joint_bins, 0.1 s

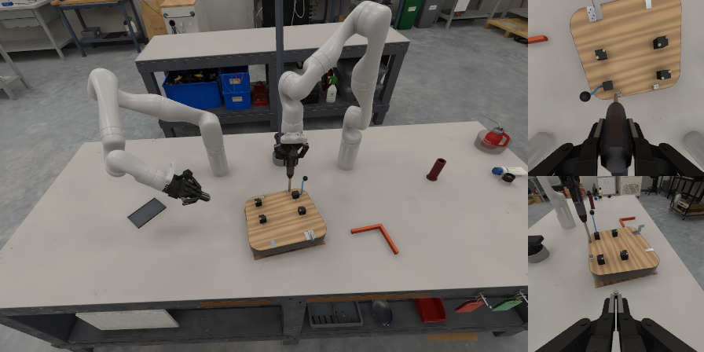R joints -75 55 -67 108 -2 59 102, 404 -327 198, 0 80 -60, 100 -3 -4, 2. L joints 40 15 -19 101 6 64 -60, 286 15 252, 2 -1 -100, 0 -100 1, 30. Camera 1043 -77 929, -71 -2 -71, 2 100 -5

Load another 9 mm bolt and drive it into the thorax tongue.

128 126 126 129 126 128 127 1 128 128 128 128 128 128 128 59
